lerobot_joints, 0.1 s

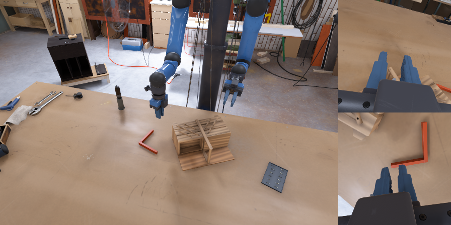R joints -5 37 70 0 -108 -69, 642 -174 209, 0 0 -100, 96 -28 0, 15. L joints -5 -9 125 0 -41 6, 577 164 327, 97 -8 -25, -7 -99 8, 26. Torso joints 735. Base. Camera 1395 137 948, -71 -24 -67, -31 95 -1
{"right_j1.pos": -4.8, "right_j2.pos": 37.5, "right_j3.pos": 70.1, "right_j4.pos": -0.2, "right_j5.pos": -107.7, "right_j6.pos": -69.2, "right_grip.pos": 16, "left_j1.pos": -5.3, "left_j2.pos": -8.7, "left_j3.pos": 124.8, "left_j4.pos": 0.0, "left_j5.pos": -41.0, "left_j6.pos": 5.5, "left_grip.pos": 27, "t1.pos": 734.7, "forward.pos": 0.0, "left.pos": 0.0, "turn_left.pos": 0.0}

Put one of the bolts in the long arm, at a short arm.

{"right_j1.pos": -5.0, "right_j2.pos": 37.5, "right_j3.pos": 70.0, "right_j4.pos": -0.3, "right_j5.pos": -107.6, "right_j6.pos": -69.1, "right_grip.pos": 16, "left_j1.pos": -5.0, "left_j2.pos": -8.7, "left_j3.pos": 124.8, "left_j4.pos": 0.5, "left_j5.pos": -40.9, "left_j6.pos": 5.2, "left_grip.pos": 27, "t1.pos": 734.7, "forward.pos": -3.0, "left.pos": 38.1, "turn_left.pos": -3.3}
